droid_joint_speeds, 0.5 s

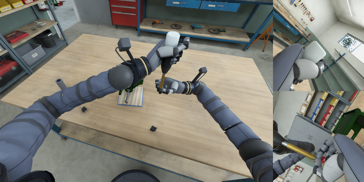R joints 38 28 -43 74 144 -78 6, 467 -45 250, -77 60 21, 62 79 0, 0, tips 18 39 106, 19 51 108, 6 45 63, -10 43 56, -22 42 51. L joints 53 27 -58 123 9 -28 135, 464 -112 442, -7 -99 9, -98 5 -18, 0, tips 36 -65 102, 20 -35 73, 6 -33 73, -9 -27 69, -20 -28 68. Torso joints 690. Base. Head 7 50. Camera 127 9 637, 64 8 -77, 12 -99 0

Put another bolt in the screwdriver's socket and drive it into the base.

[0.00, 0.01, 0.00, 0.01, 0.00, 0.00, 0.01, 1.00, 0.000, 0.000, 0.000, 0.000, 0.000, 0.000, 0.000, 0.000, 0.000, 0.000, 0.000, 0.000, 0.000, 0.000, 0.000, 0.00, 0.00, 0.00, 0.00, 0.00, 0.00, 0.00, 1.00, 0.000, 0.000, 0.000, 0.000, 0.000, 0.000, 0.000, 0.000, 0.000, 0.000, 0.000, 0.000, 0.000, 0.000, 0.000, 0.000, 0.000, 0.000, 0.000, 0.00, 0.00]
